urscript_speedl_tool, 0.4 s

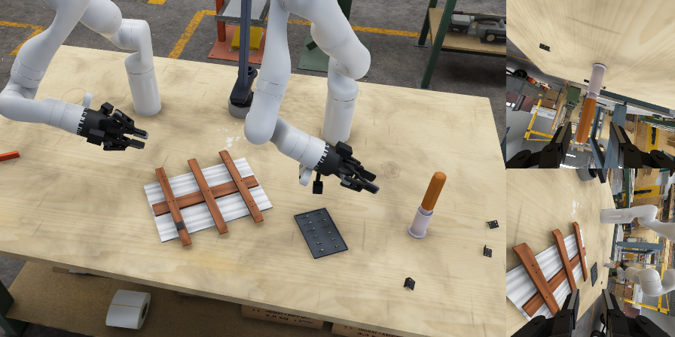R -309 827 930, 91 41 0, 41 -91 5, 30. L 290 842 790, 89 42 -19, 9 25 96, 50. Camera 1014, 0 71 70, 100 0 0

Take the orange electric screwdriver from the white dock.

speedl(in_tool([0.000, 0.000, 0.000, 0.00, 0.00, 0.00]), a=5) # right
rq_move(166) # right
speedl(in_tool([-0.056, 0.002, 0.170, 0.05, -0.34, 0.59]), a=5) # left
rq_move(106) # left
